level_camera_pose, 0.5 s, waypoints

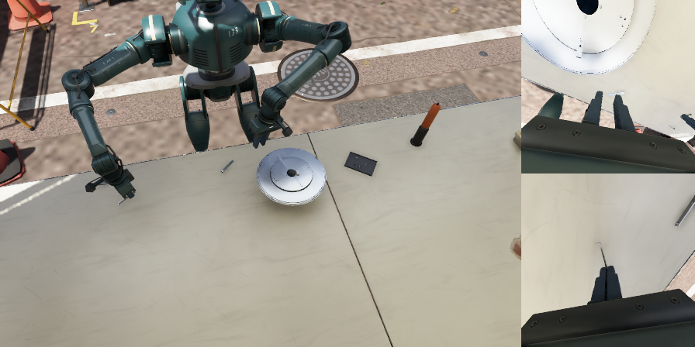R -470 1093 656, 5 100 8, -68 -2 74, 1. L -3 975 797, -22 97 -4, -79 -21 -57, 21. Base. Camera 1914, 0 83 56, 100 0 0
R383773414505600508432498574001 L499744449478597496421479443021 B500500500

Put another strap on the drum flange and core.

R408761422522593530489472595000 L477734450450586490435455439021
